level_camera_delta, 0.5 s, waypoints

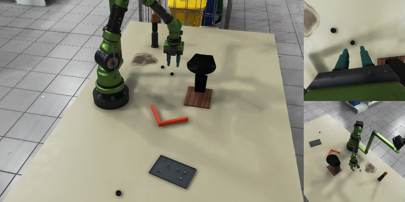R 105 819 1382, 2 99 11, 98 0 -21, 36. Camera 898, 0 61 79, 100 1 0

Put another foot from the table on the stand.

R497542516488501502500
